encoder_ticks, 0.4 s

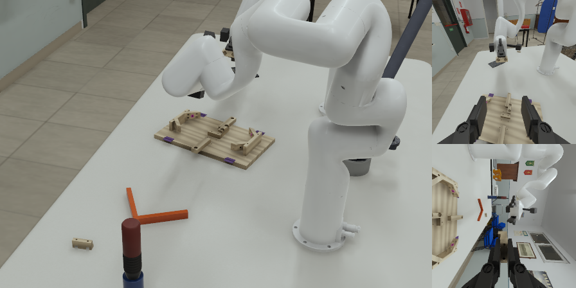R joints 2 2 -17 146 76 97 119, 395 -168 235, 0 100 -4, -3 4 100, 10. L joints 68 -20 -55 145 71 58 -132, 400 66 259, -5 -95 -32, -99 7 -7, 55. Camera 65 1464 896, 19 -84 -51, -97 -24 4
2065,2070,1854,3712,2909,3150,3402,10,2821,1820,1422,3702,2856,2710,547,55

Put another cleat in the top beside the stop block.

2143,2197,1957,3706,3137,3215,3321,0,2854,1845,1419,3713,2963,2700,533,55
